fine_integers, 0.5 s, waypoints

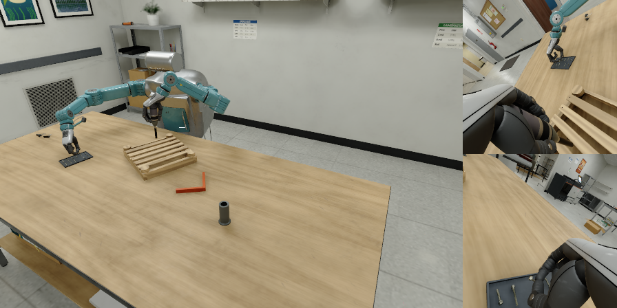R 731 -273 36, -7 23 -97, 93 37 2, 0, tips 18 39 106, 20 51 108, 6 45 63. L 582 147 232, 0 0 -100, -68 74 0, 25, tips 15 -24 123, 24 -62 124, 6 -65 125. Base. Camera 1680 975 761, -82 -31 -49, -34 94 -2
73081,-27347,3558,-16472,-24363,-2285,0,1799,3887,10582,1951,5147,10775,627,4474,6301,58190,14727,23195,-11400,29257,1,2491,1456,-2390,12324,2367,-6242,12445,591,-6518,12493,0,0,0

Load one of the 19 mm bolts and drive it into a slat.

70695,-26630,4755,-16112,-23359,-3049,0,1870,4289,10381,1937,4838,10531,628,4484,6304,56453,9658,25039,-9126,30192,-1044,997,1671,-5490,11224,2121,-4753,11850,522,-4520,11493,0,0,0
